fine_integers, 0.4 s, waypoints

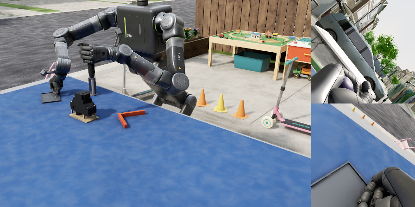R 456 -259 758, 0 0 -100, -16 -99 0, 0, tips 18 40 106, 19 54 107, 6 44 72, -10 40 65, -21 39 58. L 553 110 1097, 63 -77 10, -76 -64 -13, 0, tips 36 -63 103, 20 -36 69, 5 -35 69, -9 -31 64, -22 -32 59. Base. Camera 1397 1328 1423, -69 -62 -38, -66 75 0
45571,-25936,75825,31282,-2559,-14,0,1785,4018,10582,1939,5363,10698,636,4355,7247,-972,4010,6477,-2123,3916,5836,55320,11004,109664,15744,-8760,18558,0,3552,-6330,10296,1999,-3640,6917,526,-3480,6904,-892,-3115,6445,-2194,-3236,5886,0,0,0

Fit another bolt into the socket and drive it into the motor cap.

45589,-25874,75727,31305,-2546,-37,0,1788,4334,10472,1942,5059,10595,638,4328,6826,-969,4005,6075,-2111,4017,5452,55320,10975,109724,15797,-8791,18522,0,3479,-6560,10225,2169,-4634,5610,526,-4380,6004,-949,-4115,5453,-2204,-4037,4793,-2,9,-1
